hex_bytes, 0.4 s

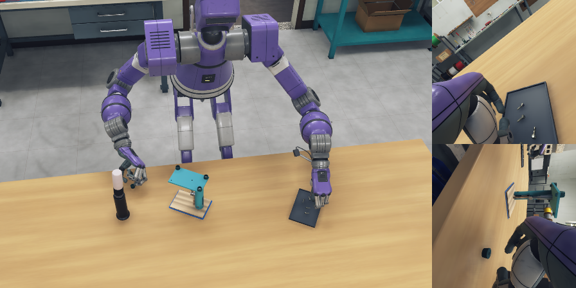R -283 1330 1060, -24 64 -73, 94 -2 -33, 15, tips 17 26 106, 17 68 108, 7 43 74, -10 40 66. L 391 1334 991, 1 99 -16, -6 16 98, 2, tips 18 -34 106, 19 -59 108, 7 -44 74, -10 -40 66. Base. Camera 1362, 2 72 69, 100 -3 0

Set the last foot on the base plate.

8B180C82D800800800D7F800800800800800800800800800800800800800800800800800800F92800800800800800800800800800800800800800800800
